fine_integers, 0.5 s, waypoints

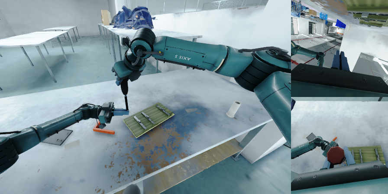R 549 47 1091, 50 40 -77, 63 -78 0, 30. L 539 44 921, -9 -100 -1, 100 -9 0, 3. Base. Camera 117 -9 1304, 82 -8 -57, -10 -99 0
54907,4675,109064,-25980,-9245,-9437,2955,53930,4444,92096,12756,11748,-12728,279,0,0,0

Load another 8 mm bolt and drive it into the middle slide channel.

54897,4637,108974,-25989,-9240,-9418,103,54039,4905,92206,12744,11632,-12840,531,-1,5,-2
